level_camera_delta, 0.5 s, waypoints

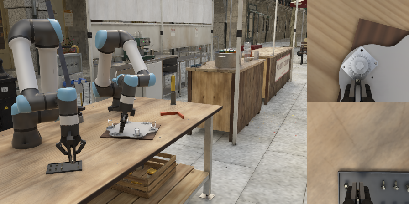R -353 522 1223, 2 100 -8, -97 0 -23, 3. L -183 523 1632, -22 98 -1, -7 0 100, 6. Camera 576, 0 23 97, 100 2 0

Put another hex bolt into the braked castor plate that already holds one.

R517487566536521484497 L501504501500500500494
